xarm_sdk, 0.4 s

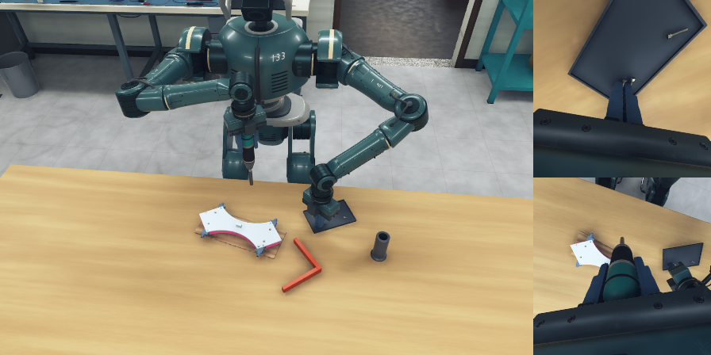R 331 -11 265, -1 0 -100, -48 88 1, 36. L 403 214 18, 0 1 -100, 64 77 0, 2. Base. Camera 1281 193 1123, -69 -11 -72, -12 99 -4
right.set_servo_cartesian([331.3, -11.4, 265.0, 179.5, -0.5, -151.4])
right.set_gripper_position(279)
left.set_servo_cartesian([402.7, 213.9, 17.9, 179.8, -0.4, 140.5])
left.set_gripper_position(12)
base.move(0.0, 0.0, 0.0)

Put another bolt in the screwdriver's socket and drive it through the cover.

right.set_servo_cartesian([331.6, -11.2, 266.2, 179.4, -0.5, -151.4])
right.set_gripper_position(204)
left.set_servo_cartesian([402.6, 213.7, 14.7, 180.1, -0.2, 140.5])
left.set_gripper_position(2)
base.move(0.0, 0.2, 0.0)
